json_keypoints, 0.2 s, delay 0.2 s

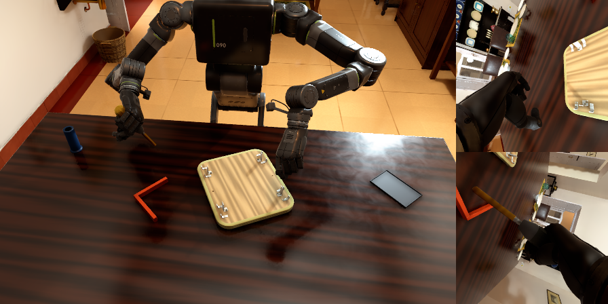R 536 -304 257, 70 -51 -50, 57 82 -6, 0, tips 16 54 119, 24 51 124, 5 41 118, -10 37 72, -22 37 70. L 573 228 192, 17 29 -94, -87 50 0, 28, tips 16 -17 107, 16 -77 108, 6 -43 74, -10 -40 66, -21 -39 60. Base. Camera 1301 122 943, -73 -8 -68, -11 99 -1
{"right": {"points": [452.9, -242.2, 317.8, 530.7, -311.9, 258.0, 542.0, -295.4, 256.9], "thumb": [16.1, 54.2, 119.0], "index": [23.9, 50.9, 124.5], "middle": [5.2, 40.9, 118.3], "ring": [-9.7, 37.3, 72.4], "little": [-21.9, 36.5, 70.3]}, "left": {"points": [552.3, 192.7, 305.1, 551.8, 239.7, 192.1, 593.3, 215.6, 192.1], "thumb": [16.4, -17.0, 106.6], "index": [16.0, -76.8, 107.7], "middle": [6.3, -43.2, 74.2], "ring": [-9.8, -40.5, 66.2], "little": [-21.1, -39.1, 59.6]}, "base": [0.0, 0.0, 0.000]}

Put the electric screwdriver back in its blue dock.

{"right": {"points": [421.5, -321.3, 321.7, 496.3, -396.4, 264.6, 508.7, -380.7, 263.6], "thumb": [30.2, 80.8, 100.0], "index": [17.2, 27.5, 110.6], "middle": [4.2, 35.3, 114.8], "ring": [-9.7, 39.4, 65.6], "little": [-21.5, 38.7, 59.0]}, "left": {"points": [552.1, 192.3, 305.2, 551.4, 239.4, 192.2, 593.1, 215.3, 192.2], "thumb": [15.8, -16.4, 107.3], "index": [15.8, -76.9, 107.8], "middle": [6.3, -43.3, 74.3], "ring": [-9.8, -40.5, 66.3], "little": [-21.3, -39.5, 59.0]}}
